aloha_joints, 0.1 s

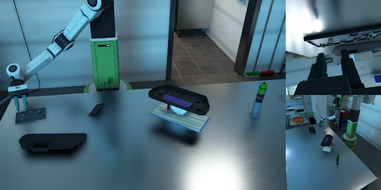R joints 126 44 -93 61 -67 62 -101, 571 -440 45, 82 22 -53, -26 97 0, 28. Torso joints 489. Base. Camera 1738 37 844, -83 11 -55, 13 99 0
[2.203, 0.766, -1.626, 1.059, -1.168, 1.086, -1.755, 0.30, 0.489, 0.000, 0.000, 0.000]

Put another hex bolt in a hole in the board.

[2.193, 0.766, -1.623, 1.044, -1.163, 1.092, -1.767, 0.26, 0.488, 0.000, 0.000, 0.000]
